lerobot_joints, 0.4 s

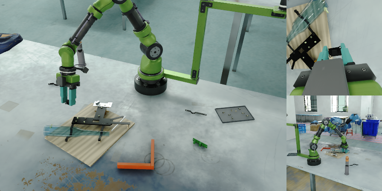R joints 42 24 -1 114 20 40 -69, 352 -245 74, 34 7 -94, -13 -98 -12, 39. Camera 1054 430 787, -73 -33 -60, -41 91 0
{"j1.pos": 42.4, "j2.pos": 23.8, "j3.pos": -0.8, "j4.pos": 113.7, "j5.pos": 20.2, "j6.pos": 39.6, "j7.pos": -69.0, "grip.pos": 42}

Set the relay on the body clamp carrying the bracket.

{"j1.pos": 44.4, "j2.pos": 24.2, "j3.pos": 10.9, "j4.pos": 118.3, "j5.pos": 33.7, "j6.pos": 32.0, "j7.pos": -91.7, "grip.pos": 35}
